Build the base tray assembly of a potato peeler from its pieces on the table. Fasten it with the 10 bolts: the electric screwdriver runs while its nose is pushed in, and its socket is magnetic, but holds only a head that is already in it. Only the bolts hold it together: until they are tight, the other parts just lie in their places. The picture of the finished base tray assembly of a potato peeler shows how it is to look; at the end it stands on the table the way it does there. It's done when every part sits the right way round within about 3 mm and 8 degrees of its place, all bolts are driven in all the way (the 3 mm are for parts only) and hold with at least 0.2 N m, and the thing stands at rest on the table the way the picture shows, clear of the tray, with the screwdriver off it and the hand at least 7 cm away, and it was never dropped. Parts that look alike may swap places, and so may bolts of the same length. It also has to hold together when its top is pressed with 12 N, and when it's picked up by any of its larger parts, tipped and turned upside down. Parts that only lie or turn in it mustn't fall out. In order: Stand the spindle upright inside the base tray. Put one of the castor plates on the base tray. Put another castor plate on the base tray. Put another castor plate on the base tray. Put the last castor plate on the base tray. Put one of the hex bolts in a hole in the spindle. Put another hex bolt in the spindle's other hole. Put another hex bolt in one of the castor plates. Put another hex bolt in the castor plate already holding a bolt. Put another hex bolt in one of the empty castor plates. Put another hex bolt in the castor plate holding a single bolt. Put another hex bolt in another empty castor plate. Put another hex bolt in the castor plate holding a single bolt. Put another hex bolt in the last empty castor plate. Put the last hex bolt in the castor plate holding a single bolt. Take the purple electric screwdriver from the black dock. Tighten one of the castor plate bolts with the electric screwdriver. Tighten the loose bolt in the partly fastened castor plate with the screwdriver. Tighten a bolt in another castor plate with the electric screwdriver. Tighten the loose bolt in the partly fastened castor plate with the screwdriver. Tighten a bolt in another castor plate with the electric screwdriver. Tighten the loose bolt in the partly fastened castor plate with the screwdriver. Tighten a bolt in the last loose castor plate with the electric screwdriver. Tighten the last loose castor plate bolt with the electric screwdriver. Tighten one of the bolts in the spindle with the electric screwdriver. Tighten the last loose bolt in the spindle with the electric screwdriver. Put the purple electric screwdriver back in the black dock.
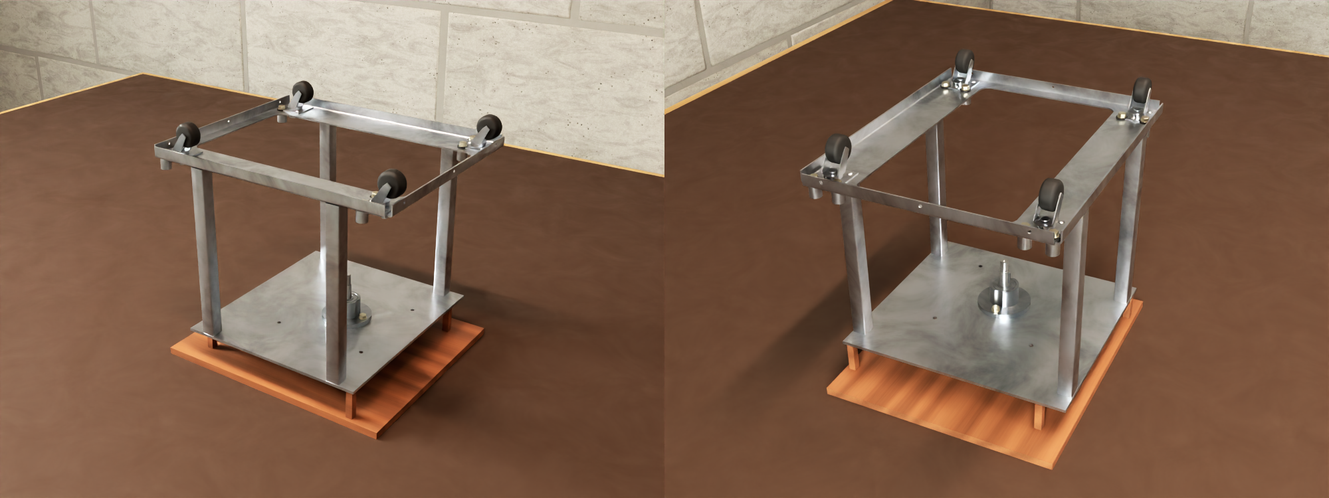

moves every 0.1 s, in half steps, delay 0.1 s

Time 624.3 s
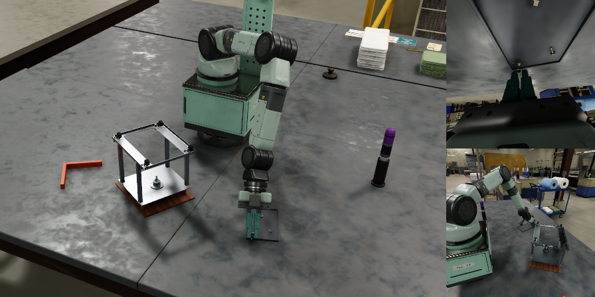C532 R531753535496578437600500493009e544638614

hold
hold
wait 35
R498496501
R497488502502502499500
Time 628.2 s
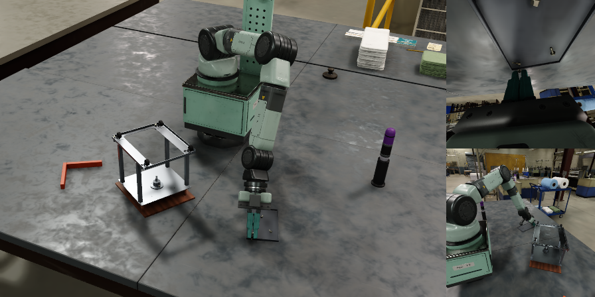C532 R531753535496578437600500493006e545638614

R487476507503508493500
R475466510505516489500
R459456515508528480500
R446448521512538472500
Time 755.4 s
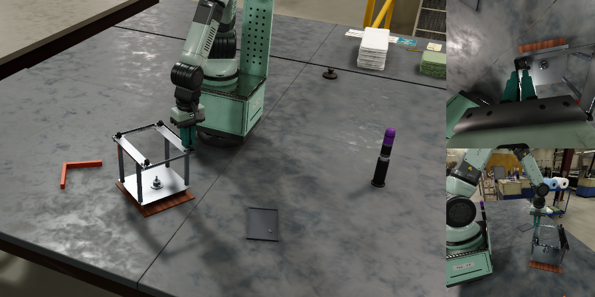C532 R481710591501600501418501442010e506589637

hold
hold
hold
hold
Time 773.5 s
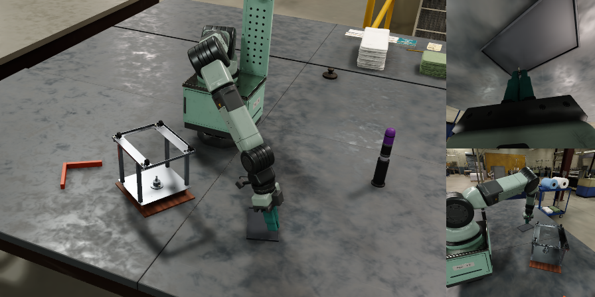C532 R548751545531594486541500591006e492644602

R500508503491466477500
R500510503495482486500
R500508500498492494500
hold
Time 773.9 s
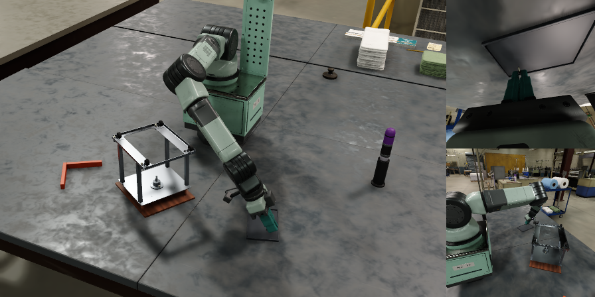C532 R548752545548587492516500599006e477657604

hold
hold
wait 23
R500502500
R501504502
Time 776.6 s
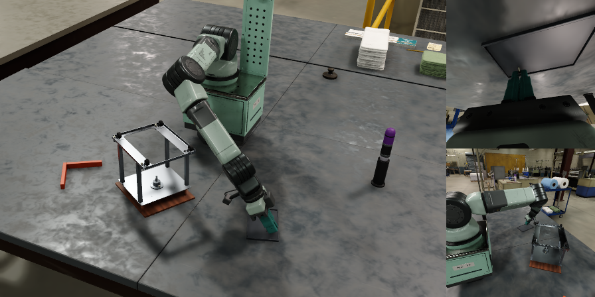C532 R548753545549587493514500599006e477658604

hold
hold
R500502500
hold
R500502500
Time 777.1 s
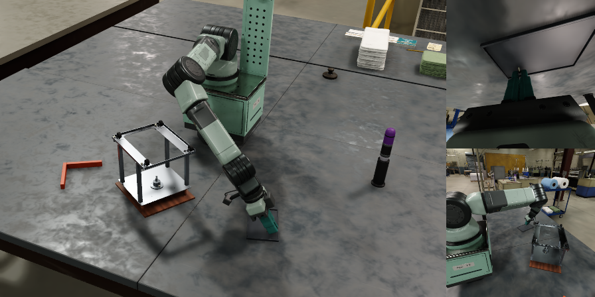C532 R548754545549587493514500599006e477659604

R500502500500502500504
hold
hold
hold
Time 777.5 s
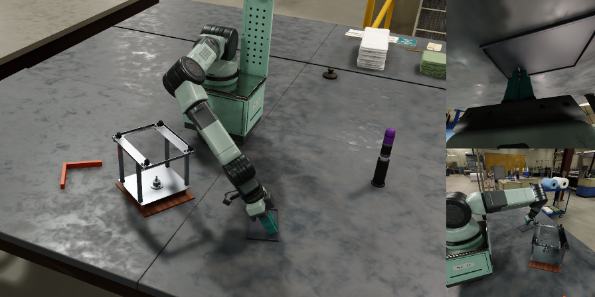C532 R548754545549587493515500599007e477659604

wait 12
R500498500
R500494500
R500488500503504500500
R499484498508516504500
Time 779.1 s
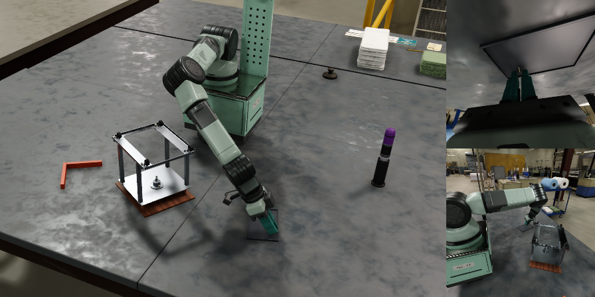C532 R548754545549587493515500599010e477658604

R497486500516530508500
R497488500525546514500
R496492501530560518500
R496496501530570521500
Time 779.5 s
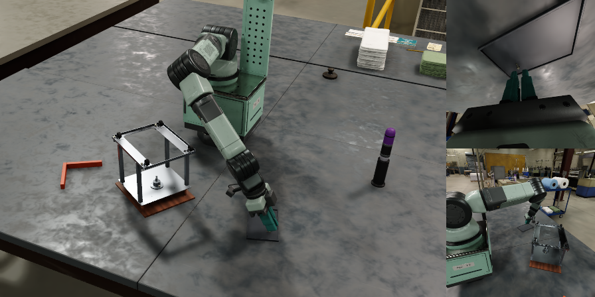C532 R548751545542590493535491593010e483651603

R494498502531576522500
R496498501528578522500
R494500499524580523500e578478503
R496500501520582525500
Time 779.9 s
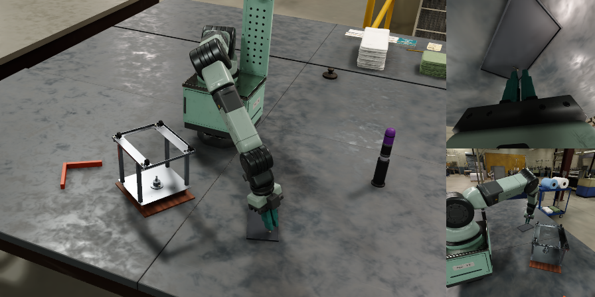C532 R546750545525597495579483558010e499642602

R496500501516584526500
R496500501511586526500
R493500500507586527500
R494500502503584528500
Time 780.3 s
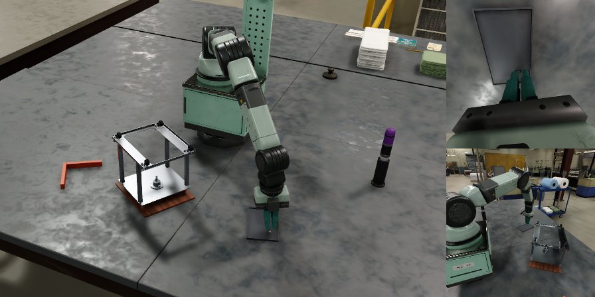C532 R545750545504600498600496499010e516640604

R496500501498584528500
R496500501494584529500
R494500502488584528500
R494500502484582529500e551536513
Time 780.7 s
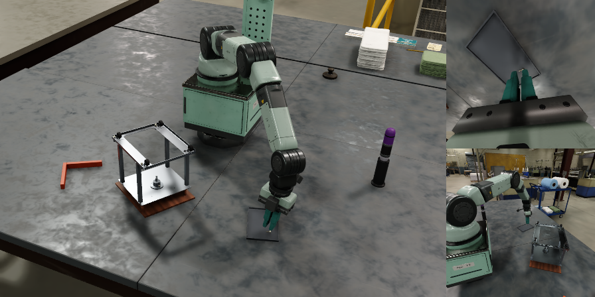C532 R544750545486599501585512448010e531644607

R496502501482580530500
R494502499479578530500
R496502501475572527500
R496504501475566527500
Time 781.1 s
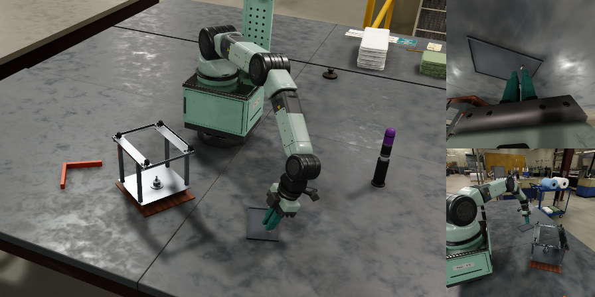C532 R543750546465593504531516406010e541653609

R497504502477554524500
R497504502483538517500
R499502498490524510500
R499500498
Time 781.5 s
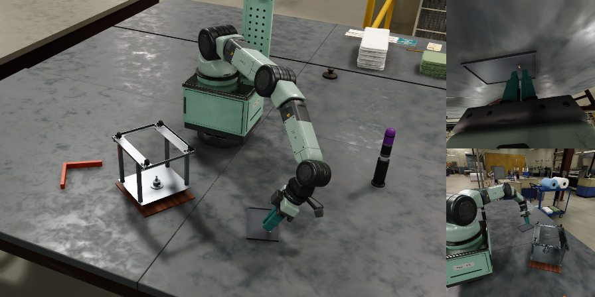C532 R542751546452588506492503400010e546663611

R498500501498502501500
hold
hold
hold
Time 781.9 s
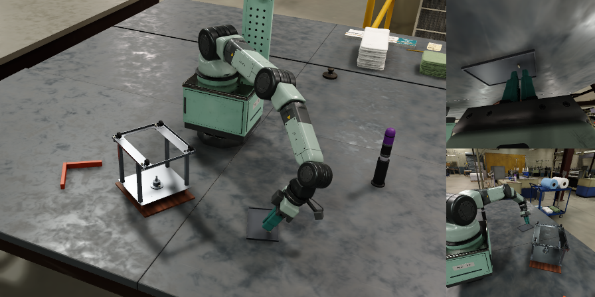C532 R542751546450586507485500401010e546665611

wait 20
R500506500
R503510500502498499500
R501512502
R500512500
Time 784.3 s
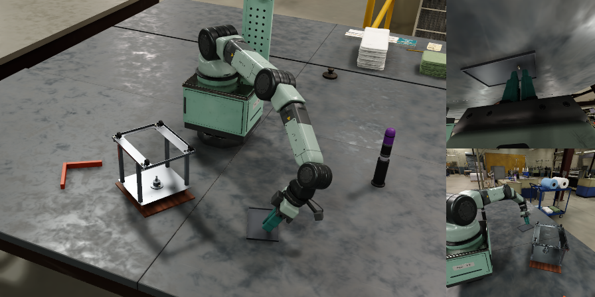C532 R542752546450587507486500401010e546666611

R500510500
R500506500
R500504500
R500504500
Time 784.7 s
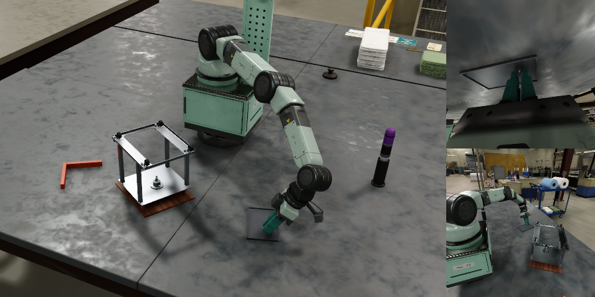C532 R542754546451587507486500401010e546668611

hold
R500502500
R500502500500498500497
R500500500500498500507
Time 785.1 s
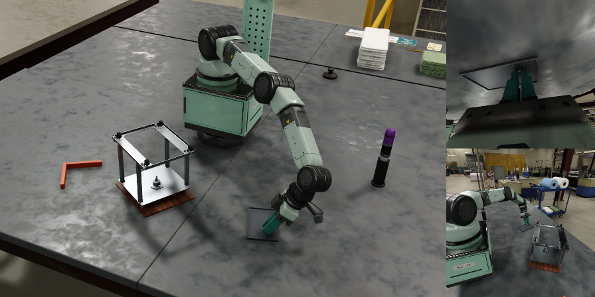C532 R542754546451587507486501401010e546668611

R502498499500500500500
R500500500500500500497
hold
hold
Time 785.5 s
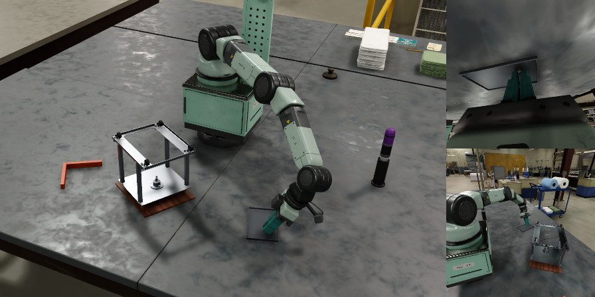C532 R542754546451587507487501401007e546668611

hold
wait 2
R500500500500500500507
hold
hold
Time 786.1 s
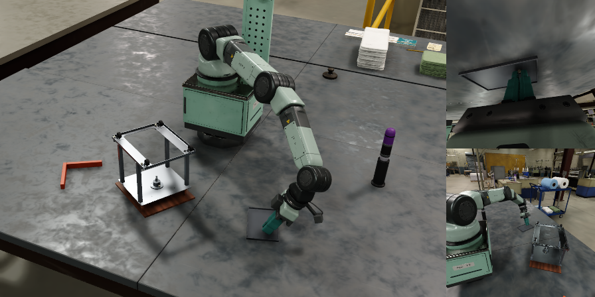C532 R542755546451587507487500401006e546668611

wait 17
R500496500
R497492500500500497500
R488488501499500488500
R478488504499500478500
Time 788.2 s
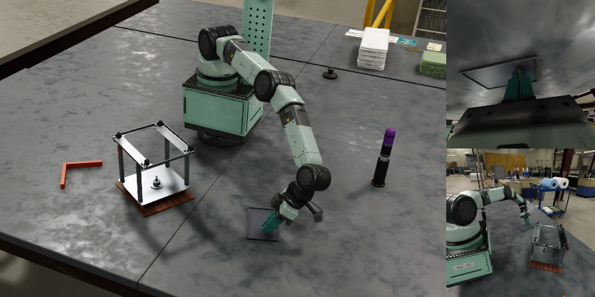C532 R542754546452587507487501401006e546666611

R466490507497498465500
R457496511495496452500
R453502514495496445500
R450506513495496445500
